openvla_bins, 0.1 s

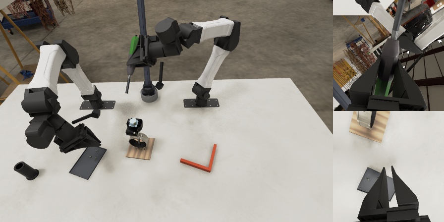R -264 123 666, 45 67 59, 32 50 -80, 13. L -136 -182 676, -92 -1 39, -39 -2 -92, 30. Camera 717, -3 -66 -75

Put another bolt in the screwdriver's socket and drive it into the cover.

123 131 131 133 131 140 44 128 127 129 127 129 129 69
